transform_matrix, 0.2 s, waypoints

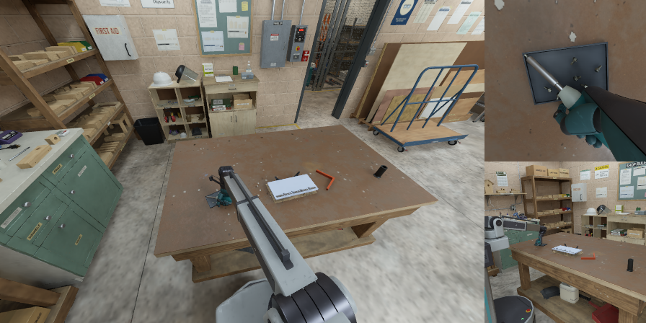R 578 189 19, -78 41 -47, 36 -32 -88, 0, tips 36 65 102, 19 32 73, 5 28 74, -8 26 68, -20 27 69. Base. Camera 36 156 872, 73 -13 -67, -18 -98 0
matrix: 0.505 0.364 -0.782 0.578 0.857 -0.318 0.405 0.189 -0.101 -0.875 -0.473 0.019; gripper: 0.000; thumb: 0.036 0.065 0.102; index: 0.019 0.032 0.073; middle: 0.005 0.028 0.074; ring: -0.008 0.026 0.068; little: -0.020 0.027 0.069
base: 0.000 0.000 0.000

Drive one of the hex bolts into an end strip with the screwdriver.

matrix: 0.493 0.364 -0.790 0.578 0.863 -0.318 0.392 0.188 -0.108 -0.875 -0.471 0.019; thumb: 0.034 0.069 0.100; index: 0.019 0.030 0.066; middle: 0.005 0.029 0.073; ring: -0.008 0.027 0.059; little: -0.017 0.028 0.052
